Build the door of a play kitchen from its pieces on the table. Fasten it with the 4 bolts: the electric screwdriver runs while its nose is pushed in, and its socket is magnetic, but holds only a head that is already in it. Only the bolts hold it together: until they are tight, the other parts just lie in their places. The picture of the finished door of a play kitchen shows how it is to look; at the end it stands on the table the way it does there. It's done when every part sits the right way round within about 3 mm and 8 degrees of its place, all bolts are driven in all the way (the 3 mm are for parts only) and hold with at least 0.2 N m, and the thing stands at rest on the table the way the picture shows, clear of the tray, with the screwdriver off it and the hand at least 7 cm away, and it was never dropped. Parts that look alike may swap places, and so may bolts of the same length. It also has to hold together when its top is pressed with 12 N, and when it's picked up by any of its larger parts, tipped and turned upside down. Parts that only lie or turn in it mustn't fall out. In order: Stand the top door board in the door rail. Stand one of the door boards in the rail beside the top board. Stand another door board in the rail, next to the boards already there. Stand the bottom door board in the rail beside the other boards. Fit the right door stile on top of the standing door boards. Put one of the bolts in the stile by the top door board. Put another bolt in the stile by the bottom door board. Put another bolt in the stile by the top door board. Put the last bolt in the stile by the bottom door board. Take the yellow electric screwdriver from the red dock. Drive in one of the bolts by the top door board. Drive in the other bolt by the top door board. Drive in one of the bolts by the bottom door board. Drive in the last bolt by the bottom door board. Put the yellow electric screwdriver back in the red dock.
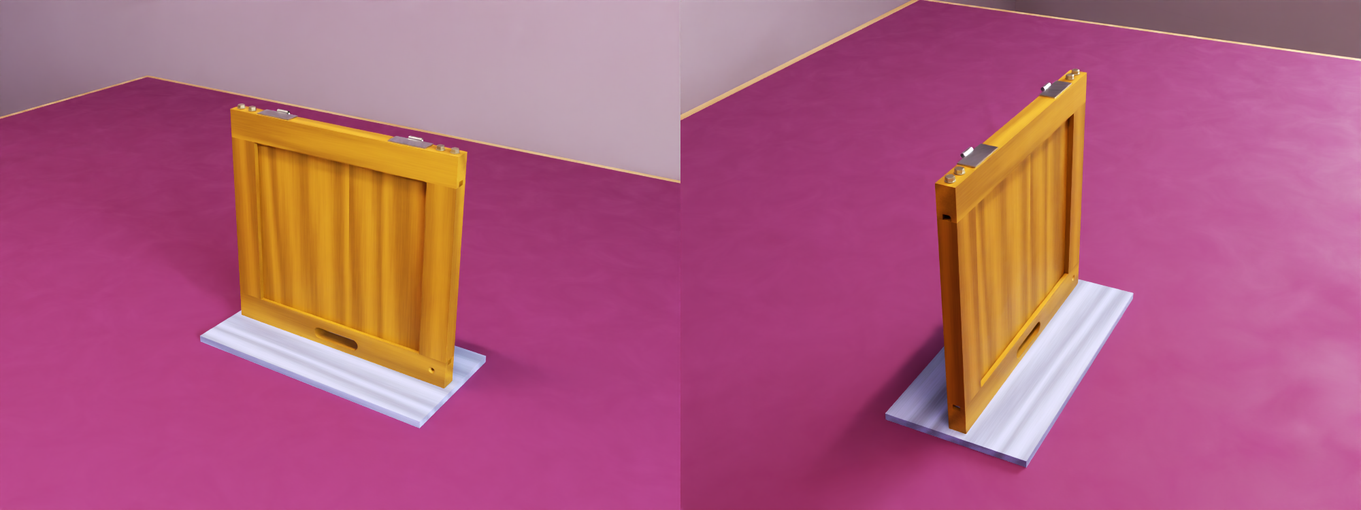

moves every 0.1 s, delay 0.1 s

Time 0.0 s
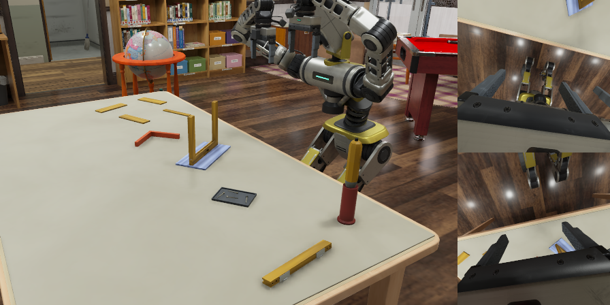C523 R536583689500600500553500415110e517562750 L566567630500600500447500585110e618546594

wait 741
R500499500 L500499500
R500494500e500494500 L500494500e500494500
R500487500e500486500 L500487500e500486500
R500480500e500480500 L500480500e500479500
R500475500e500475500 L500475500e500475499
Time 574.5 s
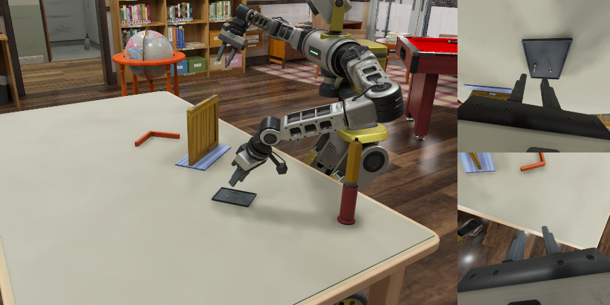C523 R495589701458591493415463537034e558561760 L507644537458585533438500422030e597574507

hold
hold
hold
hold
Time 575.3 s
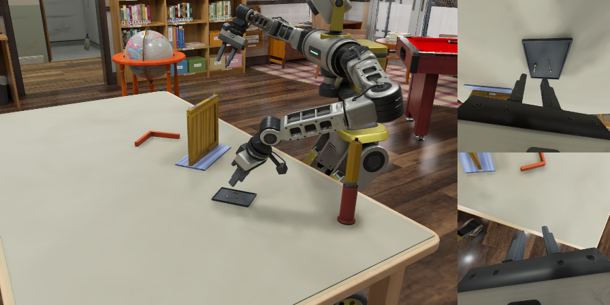C523 R495589701458591493415463537034e558561760 L507644537458585533438500422030e597574507

hold
hold
hold
hold
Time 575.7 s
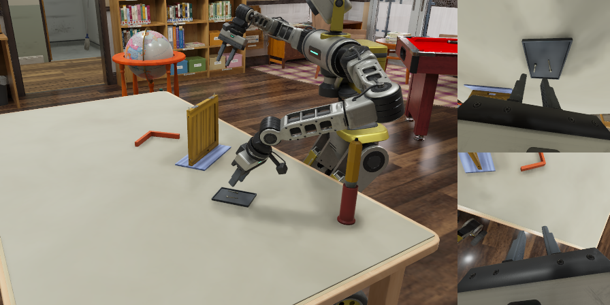C523 R495589701458591493415463537034e558561760 L507644537458585533438500422030e597574507

hold
hold
hold
hold
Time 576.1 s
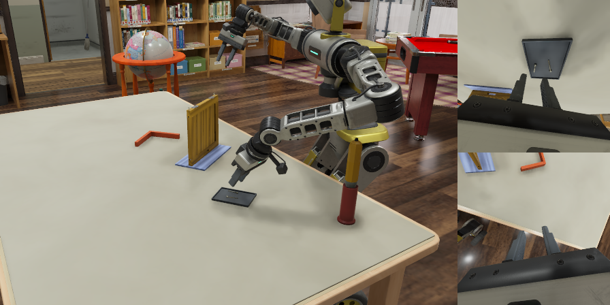C523 R495589701458591493415463537034e558561760 L507644537458585533438500422030e597574507

hold
hold
hold
hold
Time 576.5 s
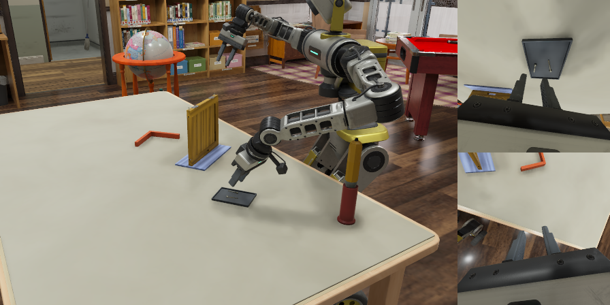C523 R495589701458591493415463537034e558561760 L507644537458585533438500422030e597574507

hold
hold
hold
hold
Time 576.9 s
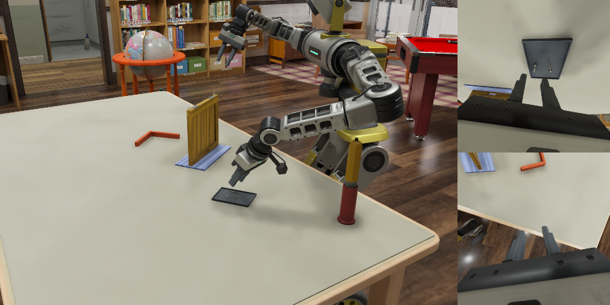C523 R495589701458591493415463537034e558561760 L507644537458585533438500422030e597574507

hold
L500503500500500500488
L499510501
L499515501500499500490
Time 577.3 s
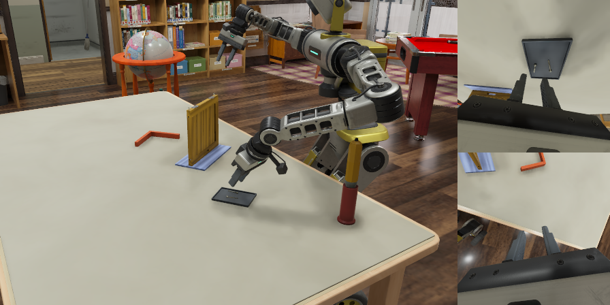C523 R495589701458591493415463537034e558561760 L507645537458585533438500422018e597575507

L500515501
L501511501
L501508501
L500504500
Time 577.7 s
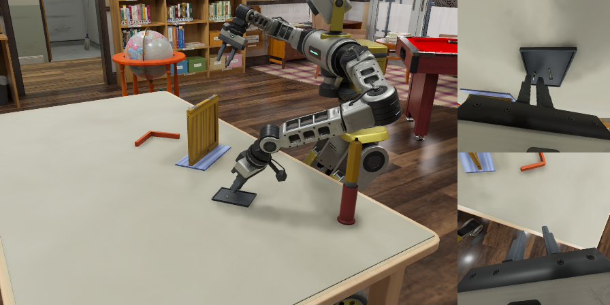C523 R495589701458591493415463537034e558561760 L507651537458585533438500421012e596577507

L499502499
L499501499
L499501499
hold
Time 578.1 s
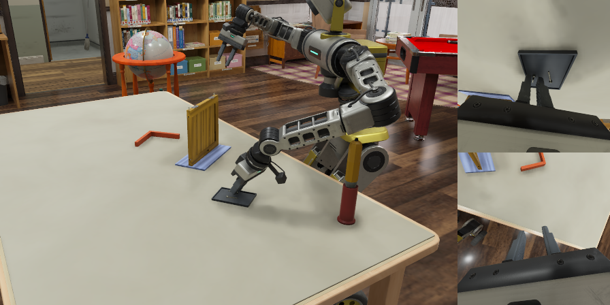C523 R495589701458591493415463537034e558561760 L507652537458585533438500421012e595577507

L500501500
L500502500
L500503500
L500502500500500500488
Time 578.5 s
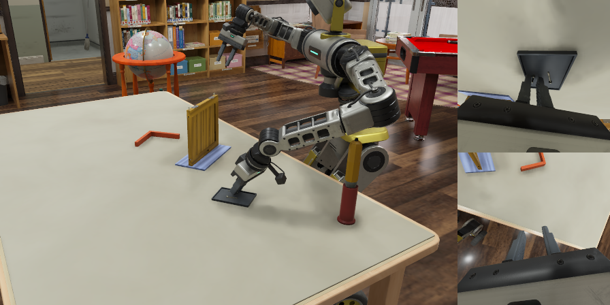C523 R495589701458591493415463537034e558561760 L506652537458585533438500421012e595577507

hold
hold
hold
L500497499
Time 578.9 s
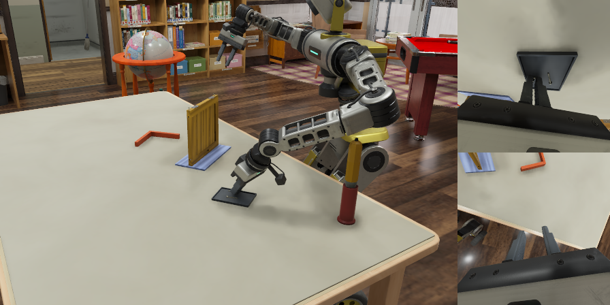C523 R495589701458591493415463537034e558561760 L506652537458585533438500421006e595577507

L500489499
L499479500499501500500
L498472504497503501500
L496466508494506502500
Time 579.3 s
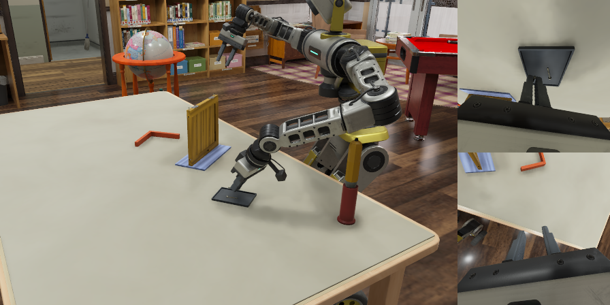C523 R495589701458591493415463537034e558561760 L506648536458585532438499422006e596576507

L493462513491511503500
L489459517488514504500e490492500
L485458520486517505500
L483459522485518505500
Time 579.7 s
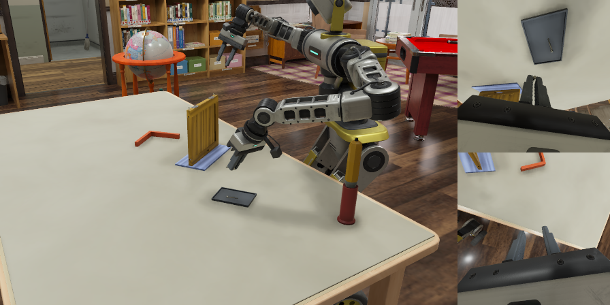C523 R495589701458591493415463537034e558561760 L503632542459587527428487432006e595573507

L482460523484519504500
L481460523483521504500
L482462524482522503500
L482464525481522503500
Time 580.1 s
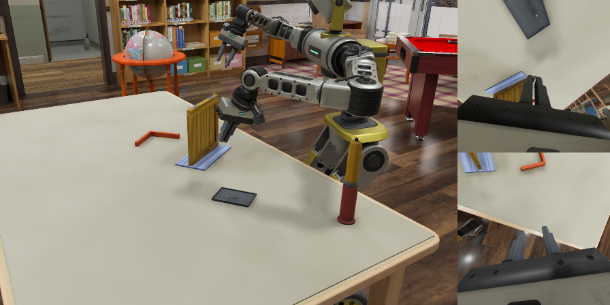C523 R495589701458591493415463537034e558561760 L495612552459590516412466466006e578571510

L482468525481523502500e461486515
L483472525481524501500
L482476524481524501500
L481480524481524500500
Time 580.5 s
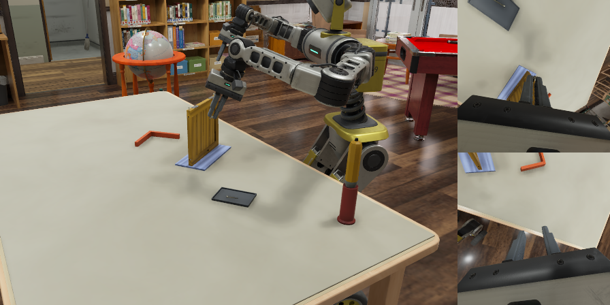C523 R495589701458591493415463537034e558560760 L487599563461592504409460509006e561565518

L481481525482524499500
L482483526482524498500
L481487527481524497500
L481491527482524496500
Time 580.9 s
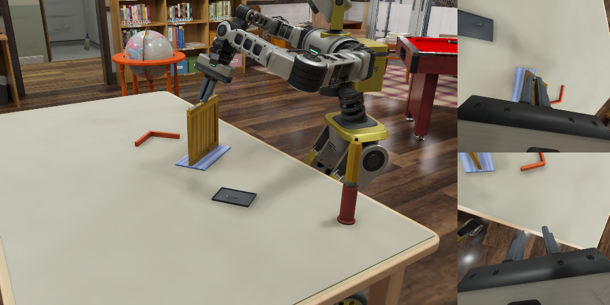C523 R495589701458591493415463537034e558560760 L479591574462592492419471551006e547558530

L480494527482524495500
L481497524484522496500
L486503519487517496500
L491509513491512497500
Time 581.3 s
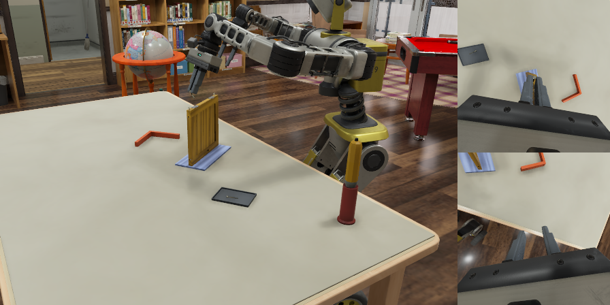C523 R495589701458591493415463537034e558560760 L471589585464591481440493580006e537553544

L495511507495507499500
L498511502
L500509500500501500500
L501506500
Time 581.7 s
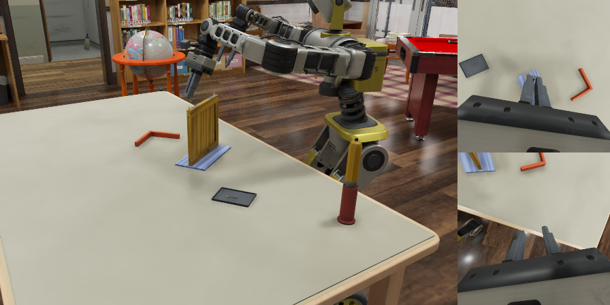C523 R495589701458591493415463537034e558560760 L469593588464591478447500585006e536554546

hold
hold
L500500499
hold
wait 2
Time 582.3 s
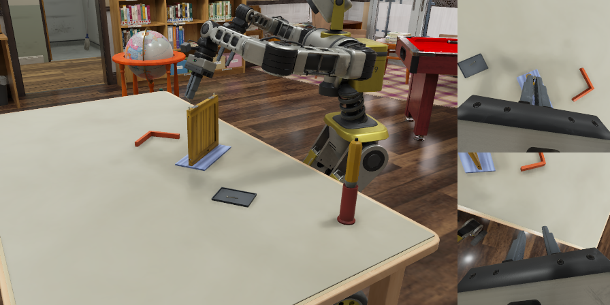C523 R495589701458591493415463537034e558560760 L469594588464591478447500585006e536555546

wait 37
L500504500500500499500
L500507500
L500508500
L499507500501500500500
L499505499
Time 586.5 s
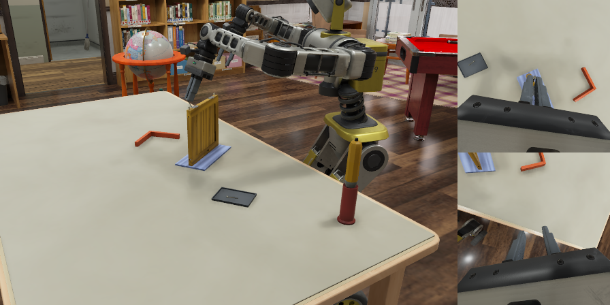C523 R495589701458591493415463537034e558560760 L469597588465591478447500585006e536557546

L500503499
L500502499
L499501500499500501500
L500501500498500503500
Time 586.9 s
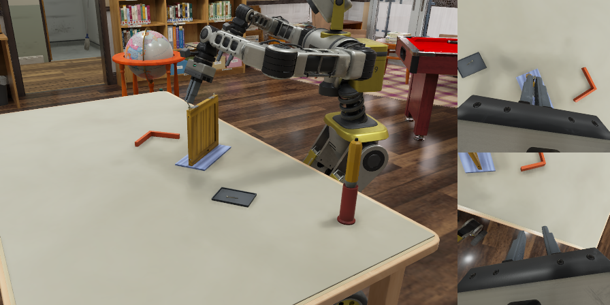C523 R495589701458591493415463537034e558560760 L469598587465591479447499585006e536557545

L502500501496500507500
L503500501493500511500
L504500502492500513500
L503500503491500514500
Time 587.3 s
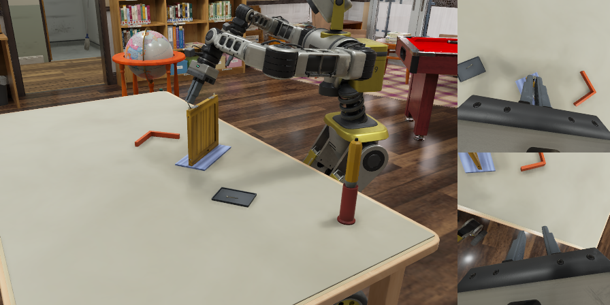C523 R495589701458591493415463537034e558560760 L470598588454584472447500585006e537557544

L503501502491500514500
L503501502491500514500
L503501502492500514500
L502501502493500511500
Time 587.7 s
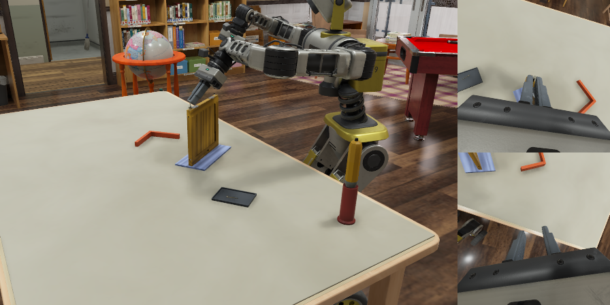C523 R495589701458591493415463537034e558560760 L471599588438568462447500585006e536557545

L502501501495500508500
hold
hold
hold
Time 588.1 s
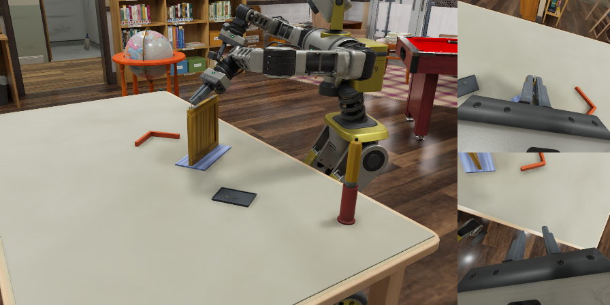C523 R495589701458591493415463537034e558560760 L472599589431559458448499585006e536557545

hold
hold
hold
hold
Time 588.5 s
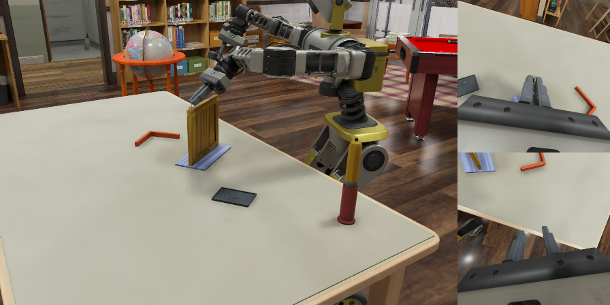C523 R495589701458591493415463537034e558560760 L472599589431559458448499585006e536557545

hold
hold
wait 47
L500501500
hold
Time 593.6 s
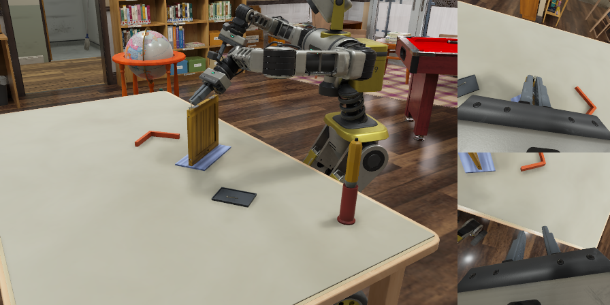C523 R495589701458591493415463537034e558560760 L472599589431559458448499585006e536557545

L500501500
L501502500
L501503500
L500503500
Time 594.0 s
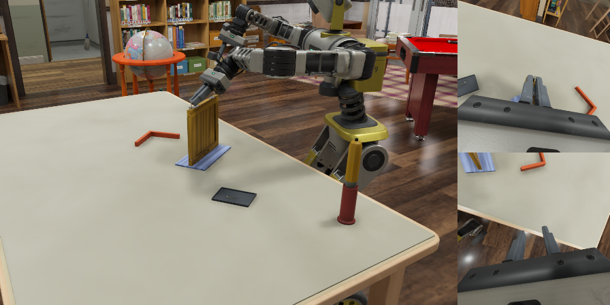C523 R495589701458591493415463537034e558560760 L472600589431559458448499585006e536558545

L499502500
L499502500
hold
hold
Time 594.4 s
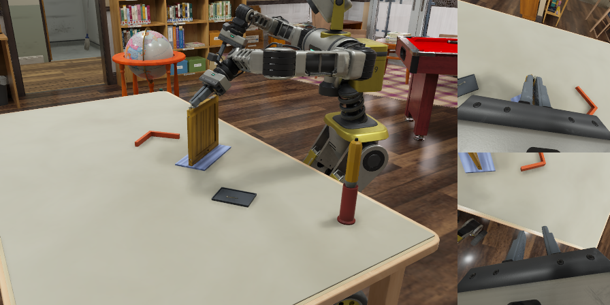C523 R495589701458591493415463537034e558560760 L472601589431559458447499585006e536558545

hold
hold
hold
hold
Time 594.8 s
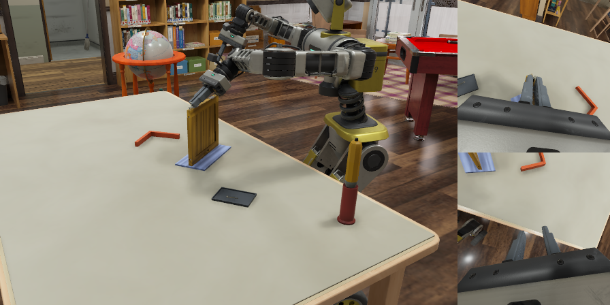C523 R495589701458591493415463537034e558560760 L472601589431559458448499585006e536558545

hold
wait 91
L500500499500500500514
L500500499500500500506
hold
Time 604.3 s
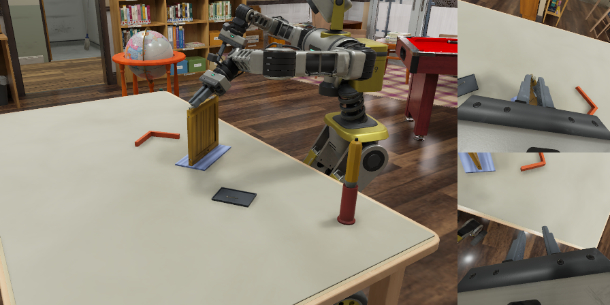C523 R495589701458591493415463537034e558560760 L472601589431559458447499585011e536558545

hold
L500498500
L500494500
L500488500
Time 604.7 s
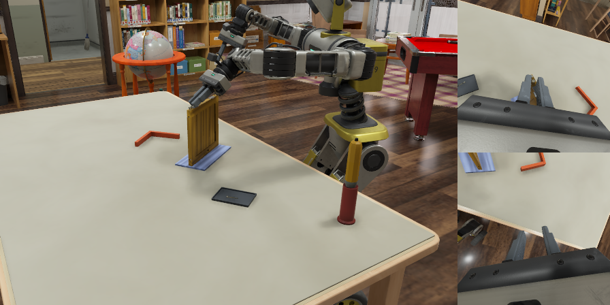C523 R495589701458591493415463537034e558560760 L472600589431559458448499585012e536558545

L501482499
L502478495500499501503
L505477487
L507478476499500500507
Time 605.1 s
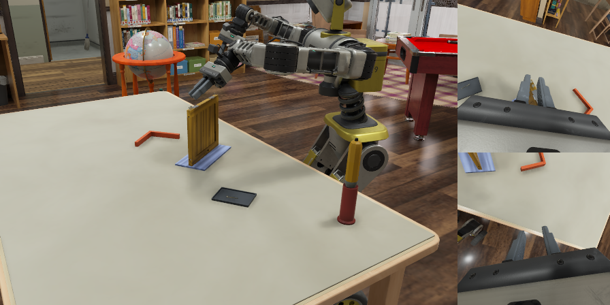C523 R495589701458591493415463537034e558560760 L473591586431559457447499585015e538553543

L511482466
L513485460500500500506
L514487459
L512489465
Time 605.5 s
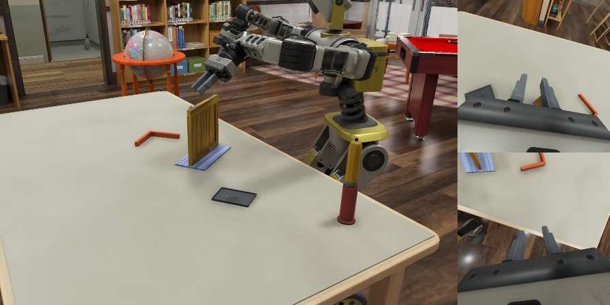C523 R495589701458591493415463537034e558561760 L477584572431559457447499585028e546551533

L509494475
L505497484
hold
L500499499500500500505
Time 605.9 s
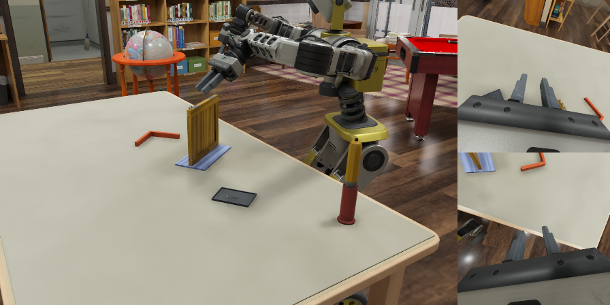C523 R495589701458591493415463537034e558561760 L481582562431559457447500585028e555551524

hold
L500500500500500500497
hold
hold
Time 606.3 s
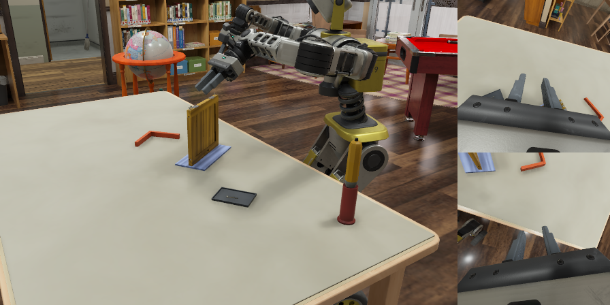C523 R495589701458591493415463537034e558560760 L481582562431559458447500585030e555551524

hold
hold
hold
hold
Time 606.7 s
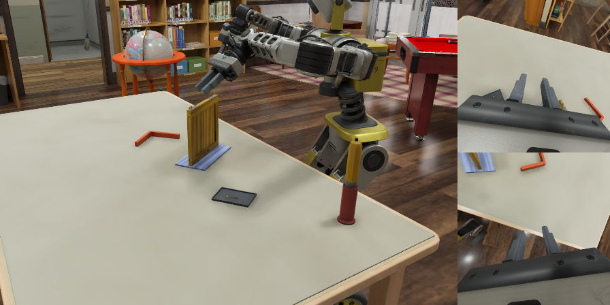C523 R495589701458591493415463537034e558560760 L481582562431559458447500585030e555551524

hold
hold
L500501501
L500503503502501499500
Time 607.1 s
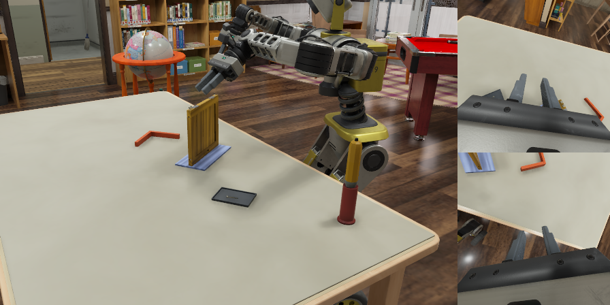C523 R495589701458591493415463537034e558560760 L481582562431559458447500585030e555551524

L500507506504502497500
L500510509506504496500
L501512514508505495500e502500499
L502515517510506494500
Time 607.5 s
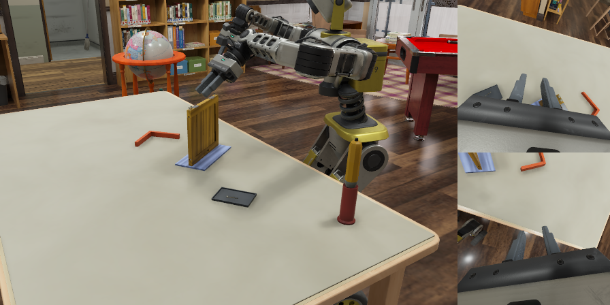C523 R495589701458591493415463537034e558560760 L481585566432565465451496587030e555552523

L503516521513507493500e502502498
L504518525515508493500
L506517529518508492500e503504497
L508516534521508491500
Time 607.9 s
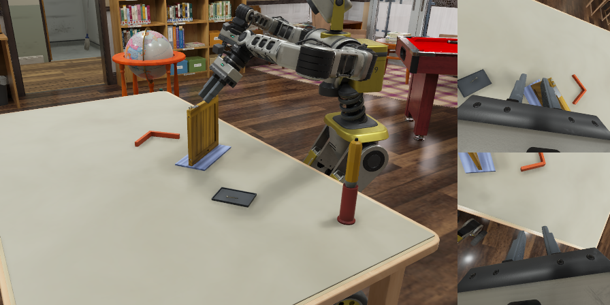C523 R495589701458591493415463537034e558561760 L483594577438578490460480590030e556553522

L509511538523508492500e503504497
L511508541526508492500e504503496
L512501543529507492500
L511493544532506492500e504507496
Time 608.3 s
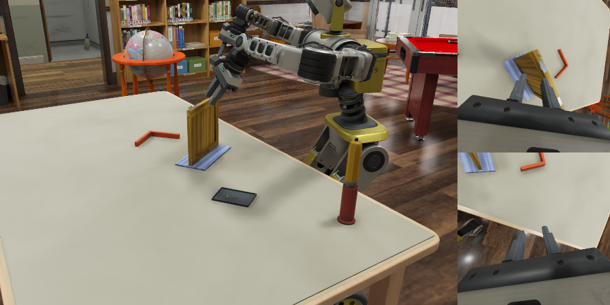C523 R495589701458591493415463537034e558561760 L487597595449581527466452580030e557556521

L509485543534504492500e505505496
L506475540537501493500e505506496
L502467536539498494500e505508495
L496459529541494492500e504508496
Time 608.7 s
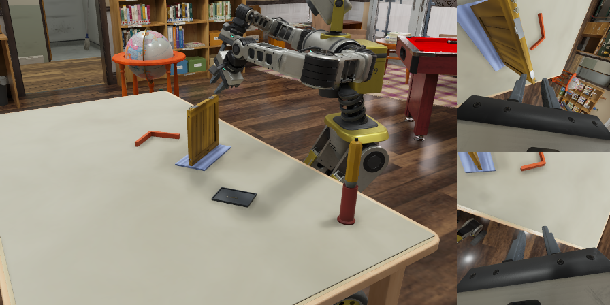C523 R495588701458591493415463537034e558561760 L490587612457560567460420546030e559558519

L488457521544489487500e502509498
L478458513547483479500
L469462504549480472500e495509503
Re500501500 L462467493550478468500
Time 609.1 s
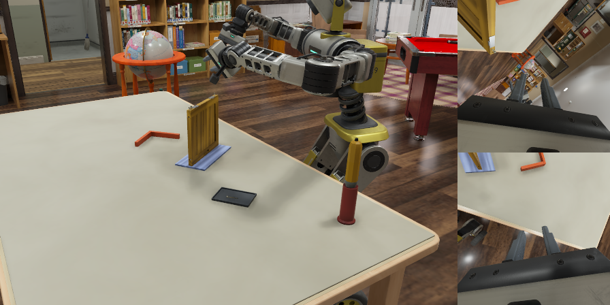C523 R495589701458591493415463537034e558560760 L481569618450519584434428478030e558562520

L455475480550476467500
L450486469550475466500
L448496458550473466500e494509505
Re501500500 L450511449549471466500
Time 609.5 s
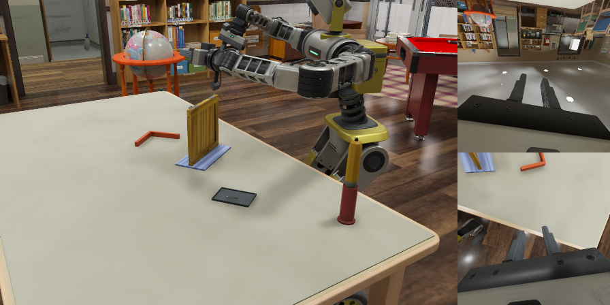C523 R495589701458591493415463537034e558560760 L460562605423494564436504423030e556566522

L454527442548469466500
L460543439547468467500
L471552437545466468500e495510505
L484565439542464469500
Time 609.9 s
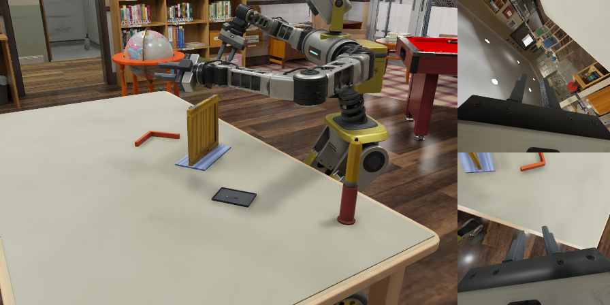C523 R495589701458591493415463537034e558561760 L444575583403504525485571431030e554570523

L497573444539463469500e495510506
L511578449535462470500
L522573452530462471500e496506504
L530564452525463473500e498501501
